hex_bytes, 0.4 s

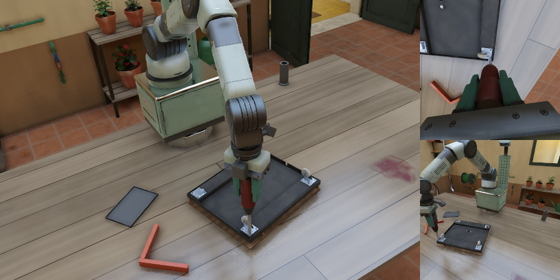R 33 677 714, -1 100 0, 86 0 -51, 35. Camera 869, -5 58 81, 100 9 0

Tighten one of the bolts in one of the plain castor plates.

7FD7FE80F800800800FEF
